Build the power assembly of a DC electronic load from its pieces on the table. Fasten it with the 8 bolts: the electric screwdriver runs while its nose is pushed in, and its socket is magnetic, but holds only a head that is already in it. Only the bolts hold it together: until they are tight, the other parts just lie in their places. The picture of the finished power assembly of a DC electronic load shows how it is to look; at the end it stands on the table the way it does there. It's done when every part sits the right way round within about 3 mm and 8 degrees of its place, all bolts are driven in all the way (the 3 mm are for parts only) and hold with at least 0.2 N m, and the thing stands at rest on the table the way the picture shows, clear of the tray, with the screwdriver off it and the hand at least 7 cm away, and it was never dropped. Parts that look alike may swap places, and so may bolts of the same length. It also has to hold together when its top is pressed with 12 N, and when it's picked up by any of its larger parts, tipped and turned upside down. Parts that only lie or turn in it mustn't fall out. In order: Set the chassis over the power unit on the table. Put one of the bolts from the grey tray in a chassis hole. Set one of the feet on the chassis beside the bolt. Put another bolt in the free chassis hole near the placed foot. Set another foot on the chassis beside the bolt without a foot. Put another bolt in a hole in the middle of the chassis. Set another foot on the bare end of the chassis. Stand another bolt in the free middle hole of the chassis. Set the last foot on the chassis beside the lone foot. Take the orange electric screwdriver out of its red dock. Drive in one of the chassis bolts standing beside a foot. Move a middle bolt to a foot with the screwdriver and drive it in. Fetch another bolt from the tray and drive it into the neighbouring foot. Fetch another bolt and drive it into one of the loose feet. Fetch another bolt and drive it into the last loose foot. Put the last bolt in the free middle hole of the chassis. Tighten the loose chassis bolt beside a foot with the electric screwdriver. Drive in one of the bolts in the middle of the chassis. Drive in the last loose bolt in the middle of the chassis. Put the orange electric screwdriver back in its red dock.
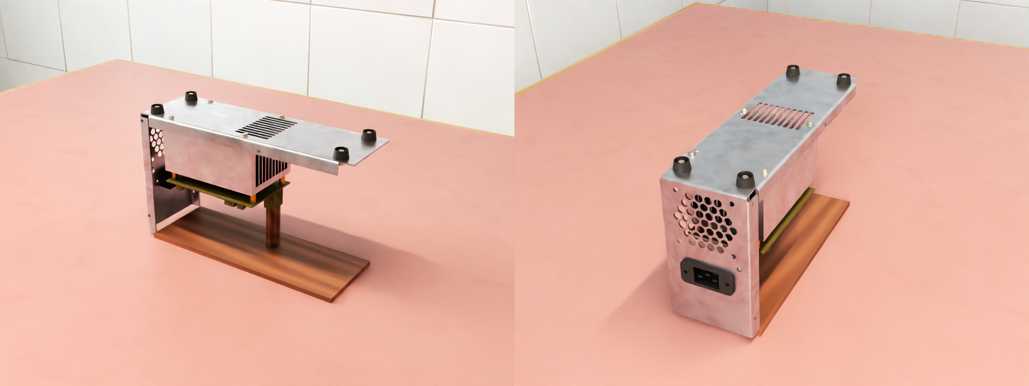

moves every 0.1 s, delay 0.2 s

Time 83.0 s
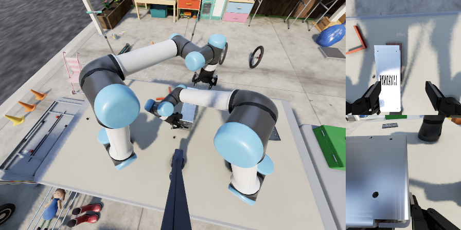C560 R519690337571569488479504402020 L549642383499600500598501479085

hold
hold
hold
hold
hold
R498498501
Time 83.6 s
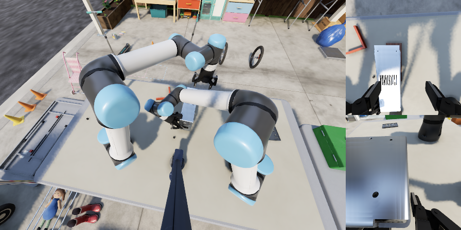C560 R519690337571569488479504402030 L549642383499600500598501479085

R495494502
R493492502
R491491502
R491490502499501500500
R492490503498502501500
R494491503498503501500
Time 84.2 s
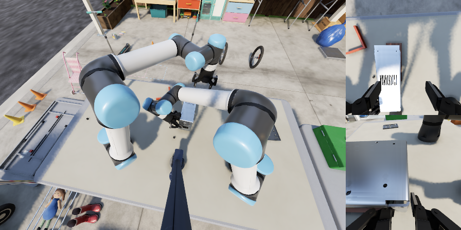C560 R516686338571569488479504402030 L549642383499600500598501479085

R495493502498503501500
R497496501
hold
hold
hold
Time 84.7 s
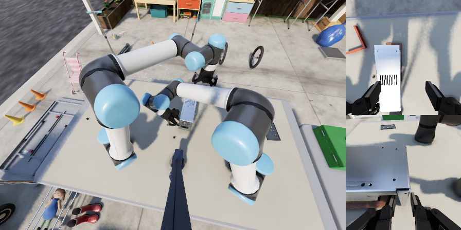C560 R513682339569570483475501403030 L549642383499600500598501479085

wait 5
R500500500500500501470
hold
R500500500500500500500
hold
hold
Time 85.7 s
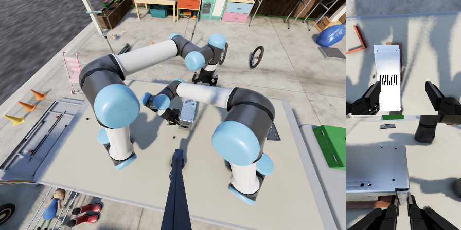C560 R513682339569571483475500403015 L549642383499600500598501479085

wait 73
R500500501
R501500503
R501500505
R501500506
R501500506
R501500506
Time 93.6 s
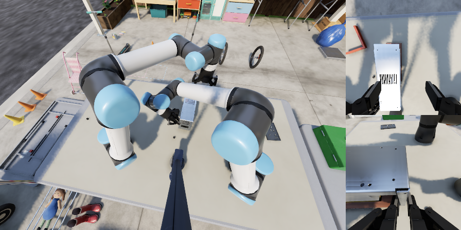C560 R513682340569570482475500403015 L549642383499600500598501479085

R501500506
R501500505
hold
R500500501
hold
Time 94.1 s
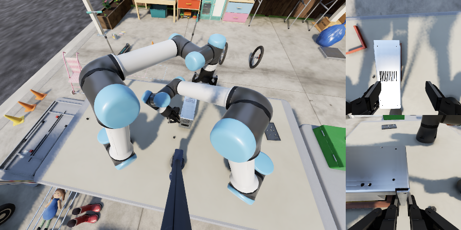C560 R514682343569570482475500403015 L549642383499600500598501479085

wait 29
R500500501
R499500503
R499500505
R500500504
R500500503
R500500503
R501500503
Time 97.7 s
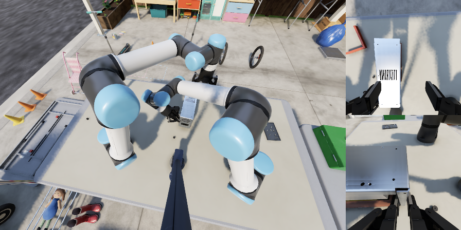C560 R513682344569570482475500403015 L549642383499600500598501479085

R501500503
hold
R500501502
R500500502
hold
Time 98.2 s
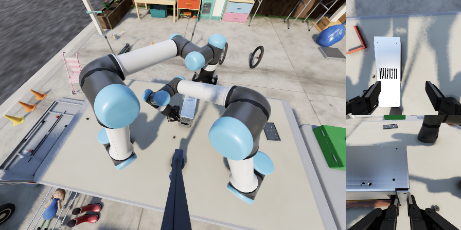C560 R514682346569570483475500403015 L549642383499600500598501479085

hold
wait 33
R500501500500499500500
R501501499500498500500
R501501499
R501501499
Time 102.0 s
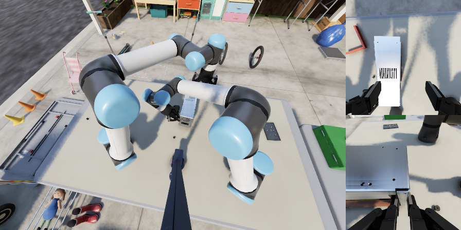C560 R514682346569570483475500403015 L549642383499600500598501479085

R501501500500499500500
R501500500
R501500501
hold
R500501502
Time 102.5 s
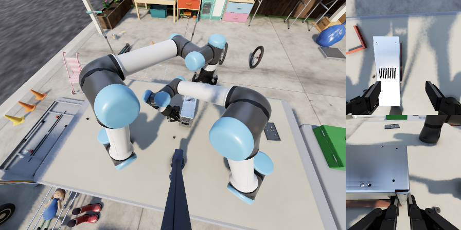C560 R514683346569570484477500403015 L549642383499600500598501479085

R499501502
R498501501
hold
R498501500
hold
R499501500
R500500500
hold
R500501501
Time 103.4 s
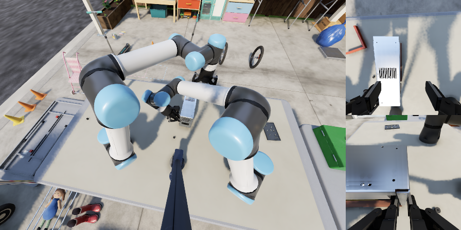C560 R514683346570570484477500403015 L549642383499600500598501479085

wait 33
R500501501500500501514
R500501501500500501507
hold
R500500500
hold
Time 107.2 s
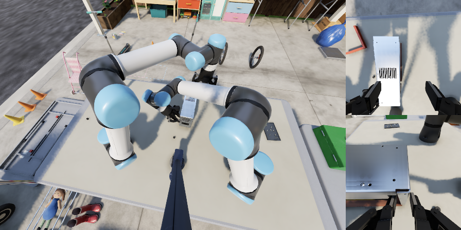C560 R514683346569571484477500403022 L549642383499600500598501479085

hold
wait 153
R497498500 L498500502500500500465
R493493501 L494499507500499500500
R487486502 L488498513500498500500
R480480505 L483496518500497500500
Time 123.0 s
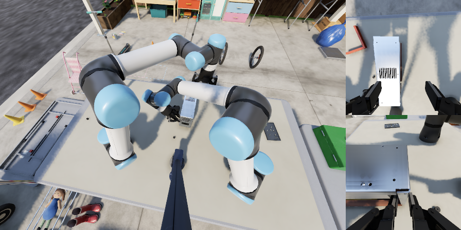C560 R513683346569571484477500403022 L549642384499600500598501479076

R480478497 L479495525500497500500
R486479481500500499500 L475495531500496500500
R493481466 L470496534500495500500
R499484455 L466496533500494500500
R510487455502502501500 L462501524500492500500
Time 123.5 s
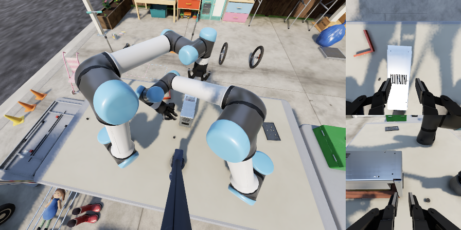C560 R505672343569571484477500403022 L539640395500600500599500484050

R525489461506506504500 L456509509500490501500
R540492477509509506500 L457518492501489501500
R549495493510511506500 L462522477501490500500
R553497504511512507500 L467524469500491500500
R555499508511512508500 L469524466500491501500
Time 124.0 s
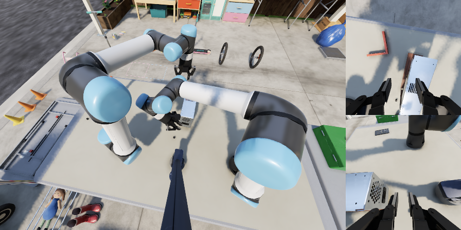C560 R515666323565575486470507405022 L518643403500600499600500500050

R555500509511512508500 L470524465500491501500
R553500510511512507500 L471523465500491501500
R552500511511513507538 L474526465500491501500
R552500512510513508500 L478531466500492500500
R552500512510513508500 L483536467500493500500
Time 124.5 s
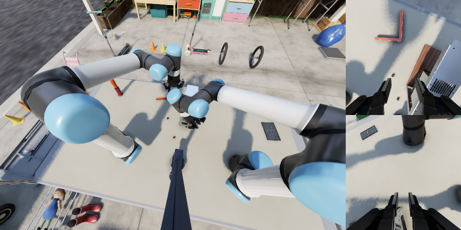C560 R544666327551585488448519417022 L501656385500600499599500517050

R553500512509514507500 L488539469500494501500
R553502512509514507500 L492539470500494501500
R554503512508514507500 L494537472500495500500
R554504512508514507500 L496533478501496500500
R553504512507514507500 L497529485
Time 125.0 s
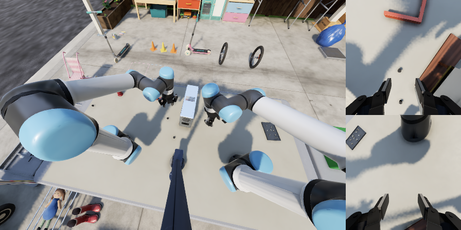C560 R573667333534594491425521438060 L493676368499600499595501530050

R553504511506514507500 L498526491500499500500
R554503511506513506500 L500526496
R554503511505512506500 L501522499
R554503510504511505500 L500517500
R555504509503509504500 L500510500
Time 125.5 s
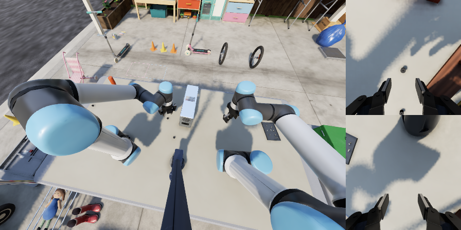C560 R601669339518598495409514462060 L491692360499600500594501534050

R557506508502508504500 L500505500
R557508507502507504500
R555508507502506502500
R555508508501505501500
R556508507501504501500
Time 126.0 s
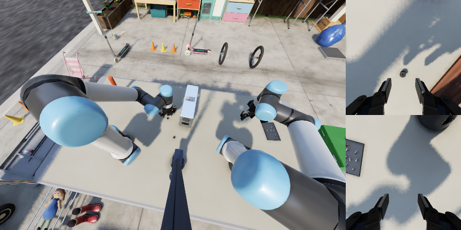C560 R633673344506600498402505480060 L491697360499600500594501534050

R555508507501503501500
R554509507500502501500
R555510506500502501500
R554509505501503500500
R552507505501503500500
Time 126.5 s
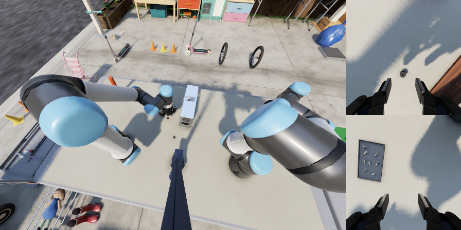C560 R662678348501600498401501486060 L491697360499600500594501534050

R547507505500502500500
R536512504500501500500
R524520503
R512521501
R505518500500501499500
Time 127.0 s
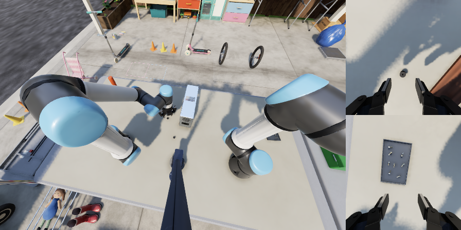C560 R685684350499600499400499490060 L491697360499600500594501534050

R501512500
R500506501
hold
hold
hold
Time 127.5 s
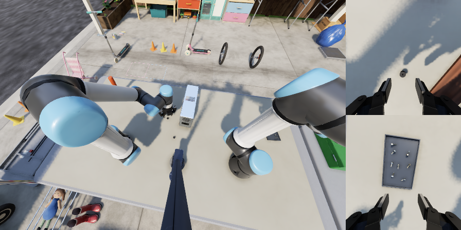C560 R687690350500600499400500491060 L491697360499600500594501534050

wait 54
R500500500500500500462
R500500499499500501500
R501501499497501501500
R503501499495502502500
R503501498492503503500
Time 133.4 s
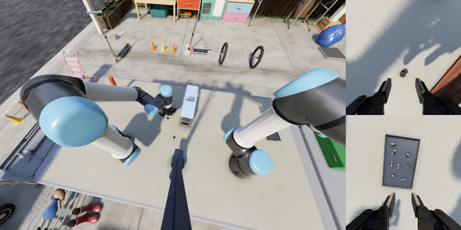C560 R687690350500600499400500491022 L491697360499600500594501534050

R503501497489505504500
R504501498487506504500
R504502497486506504500
R504502497485506504500
R504502497484506504500
